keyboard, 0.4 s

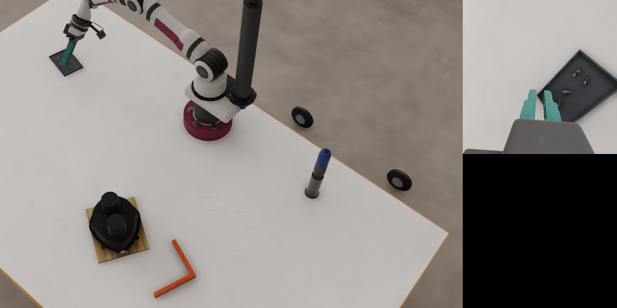R -493 1612 1457, -41 77 -49, 14 59 80, 11. Camera 1655, 5 83 56, 100 -6 0

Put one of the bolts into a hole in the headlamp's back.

> d5 f3 w4 k22 e25 l3
